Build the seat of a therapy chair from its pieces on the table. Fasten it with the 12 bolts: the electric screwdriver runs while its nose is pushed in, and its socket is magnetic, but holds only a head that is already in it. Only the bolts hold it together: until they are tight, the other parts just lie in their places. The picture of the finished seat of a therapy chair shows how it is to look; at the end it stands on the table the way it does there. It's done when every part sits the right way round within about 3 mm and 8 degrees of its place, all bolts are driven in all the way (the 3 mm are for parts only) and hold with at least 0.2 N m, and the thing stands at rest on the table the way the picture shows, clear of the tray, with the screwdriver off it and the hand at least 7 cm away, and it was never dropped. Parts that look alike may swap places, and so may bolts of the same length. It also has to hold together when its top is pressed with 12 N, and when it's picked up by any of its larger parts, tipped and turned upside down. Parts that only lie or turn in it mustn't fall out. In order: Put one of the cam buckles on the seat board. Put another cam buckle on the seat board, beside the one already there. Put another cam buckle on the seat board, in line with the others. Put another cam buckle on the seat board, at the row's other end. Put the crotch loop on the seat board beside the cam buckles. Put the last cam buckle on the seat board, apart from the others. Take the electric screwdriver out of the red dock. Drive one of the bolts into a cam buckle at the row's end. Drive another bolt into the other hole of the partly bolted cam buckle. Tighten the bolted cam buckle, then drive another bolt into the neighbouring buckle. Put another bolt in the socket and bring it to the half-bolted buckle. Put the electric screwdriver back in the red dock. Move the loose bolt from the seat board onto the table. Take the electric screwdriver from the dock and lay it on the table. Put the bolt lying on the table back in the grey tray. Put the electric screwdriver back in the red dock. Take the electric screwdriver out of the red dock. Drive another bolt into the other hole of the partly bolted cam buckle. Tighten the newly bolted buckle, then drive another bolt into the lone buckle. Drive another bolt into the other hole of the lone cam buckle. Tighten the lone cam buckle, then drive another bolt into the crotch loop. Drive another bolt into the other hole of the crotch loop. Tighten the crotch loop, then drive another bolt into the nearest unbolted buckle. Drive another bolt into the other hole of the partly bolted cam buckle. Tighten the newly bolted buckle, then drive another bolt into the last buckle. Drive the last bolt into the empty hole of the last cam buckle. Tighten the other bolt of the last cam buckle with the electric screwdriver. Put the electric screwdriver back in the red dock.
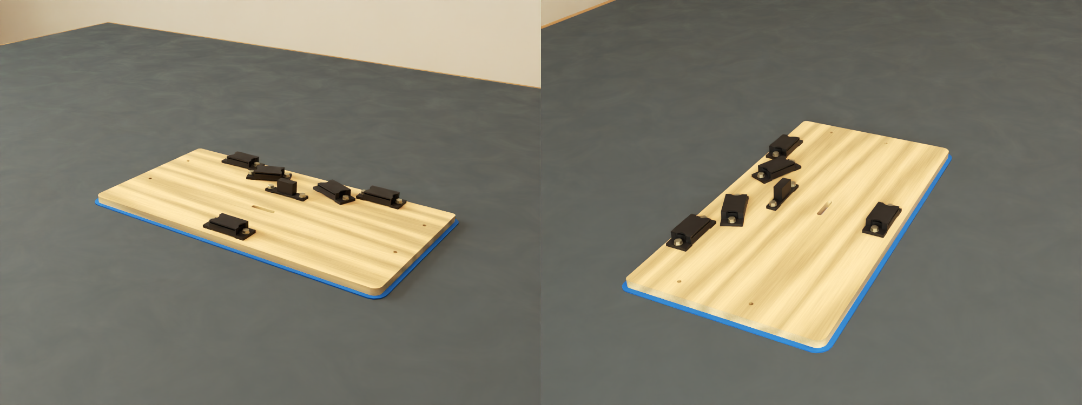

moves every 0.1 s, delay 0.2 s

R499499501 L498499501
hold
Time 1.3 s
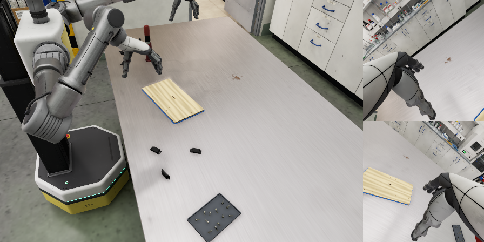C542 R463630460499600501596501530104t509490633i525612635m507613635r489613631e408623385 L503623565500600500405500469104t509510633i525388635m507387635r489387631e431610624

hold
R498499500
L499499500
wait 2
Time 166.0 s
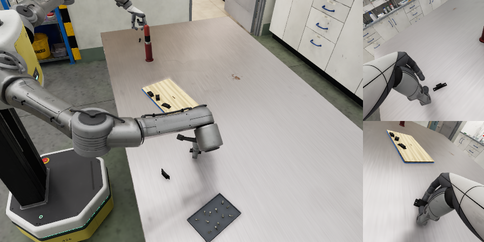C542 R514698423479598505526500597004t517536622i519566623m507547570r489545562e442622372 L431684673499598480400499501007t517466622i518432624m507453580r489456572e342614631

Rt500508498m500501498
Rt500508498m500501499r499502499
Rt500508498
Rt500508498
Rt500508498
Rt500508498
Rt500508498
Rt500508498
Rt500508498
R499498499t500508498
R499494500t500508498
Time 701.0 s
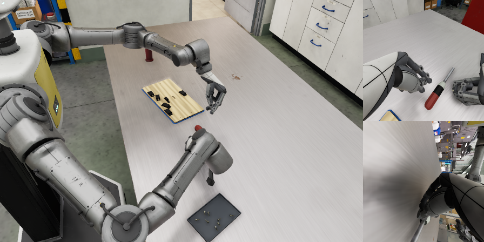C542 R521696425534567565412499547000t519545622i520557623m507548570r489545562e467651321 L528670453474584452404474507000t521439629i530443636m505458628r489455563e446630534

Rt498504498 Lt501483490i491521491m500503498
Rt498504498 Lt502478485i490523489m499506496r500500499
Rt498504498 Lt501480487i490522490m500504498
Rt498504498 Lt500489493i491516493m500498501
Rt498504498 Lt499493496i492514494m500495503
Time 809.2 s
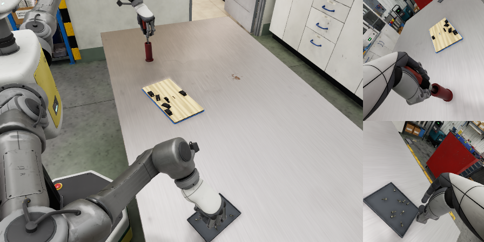C542 R521678346500600502583501445000t518539622i519563624m507547580r489543571e442608292 L453656602503600507426498567019t515470633i527434635m507434634r489454560e357588582

R516522518502475499500 L499468500t497472490e502491498
R514526517502476499500 L500471500t497472490
R511523512502481499500 L500478499t497472490
R507516507502488499500 L500485499t497472490
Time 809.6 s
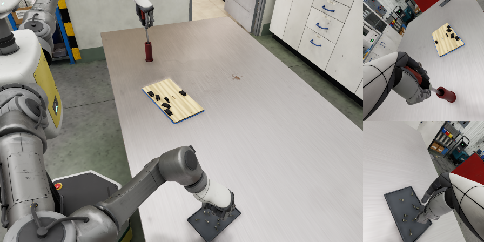C542 R528686354499600503598501479000t518539622i519563624m507547580r489543571e444615293 L453642602503600507426498567019t515470633i527434635m507434634r489454560e357585581

R503507503501494499500 L499492499t497472490
L499496499t497472490
R499500500 Lt497472490
Lt497472490
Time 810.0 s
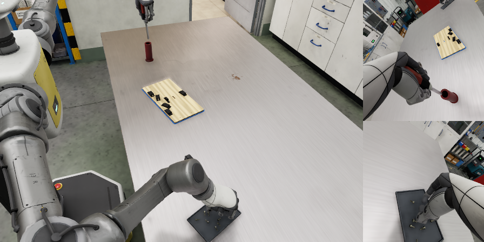C542 R530692357499600504600501495000t518539622i519563624m507547580r489543571e445618294 L453638602503600507426498567019t515470633i527434635m507434634r489454560e357585581

Lt497472490
Lt497472490
Lt497472490
Lt497472490
Lt497472490
Lt497472490
Lt497472490
Lt497472490
Lt497472490
Lt497472490
Lt497472490
Lt497472490
Lt497472490
Lt497472490
Lt497472490
Lt497472490
Lt497472490
Lt497472490
Lt497472490
Lt497472490
Lt497472490
Lt497472490
Lt497472490
Lt497472490
Lt497472490
Lt497472490
Lt497472490
Lt497472490
Lt497472490
Lt497472490
Lt497472490
Lt497472490
Lt497472490
Lt497472490
Lt497472490
Lt497472490
Lt497472490
Lt497472490
Lt497472490
Lt497472490
Lt497472490
Lt497472490
Lt497472490
Lt497472490
Lt497472490i496517494
Lt497472490
Lt497472490
Lt497472490
Lt497472490
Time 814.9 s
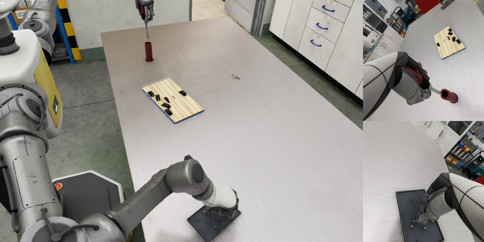C542 R530692357499600504600501495000t518539622i519563624m507547580r489543571e445618294 L453637602503600507426498567019t515470633i526435635m507434634r489454560e357585581

Lt497472490
Lt497472490
Lt497472490
Lt497472490
Lt497472490
Lt497472490
Lt497472490
Lt497472490
R500500502 Lt497472490
R501503508 Lt497472490
R502506512 Lt497472490
R502509512 Lt497472490
R501509510 Lt497472490
R500507505 Lt497472490
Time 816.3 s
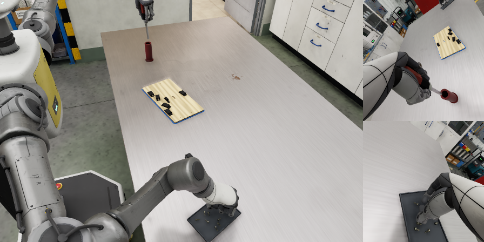C542 R531694361499600504600501495000t518539622i519563624m507547580r489543571e448623296 L453637602503600507426498567019t515470633i526435635m507434634r489454560e357585581

R500504501 Lt497472490
Lt497472490
R499500500 Lt497472490
Lt497472490
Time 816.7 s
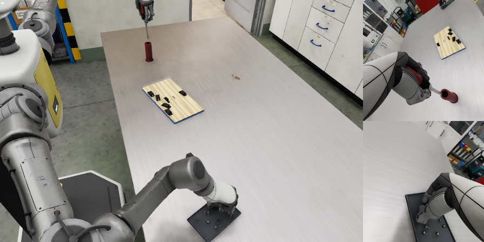C542 R532697363499600504600501495000t518539622i519563624m507547580r489543571e449626296 L453637602503600507426498567019t515470633i526435635m507434634r489454560e357584581

Lt497472490
Lt497472490
Lt497472490
Lt497472490
Rt500501500i500498500 Lt497472490
R499501499t501504500i501495500 Lt497472490
R499502499 Lt497472490
Rt501504500i501495500 Lt497472490
Rt501504500i500497500 Lt497472490
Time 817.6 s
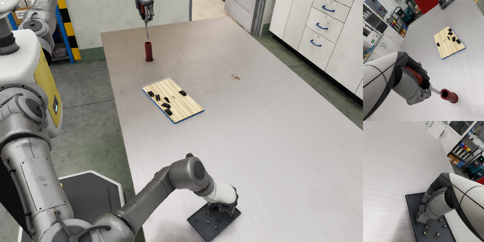C542 R532697363500600504600501495000t518542622i520558623m507547580r489543571e449626297 L453637602503600507426498567019t515470633i526435635m507434634r489454560e357585581

Rt500501500i500499500 Lt496472490
Rt500504498i500496498m500500498r500500498 Lt496472490
Rt500504498m500500496r500500497 Lt496472490
Rr500500497 Lt496472490
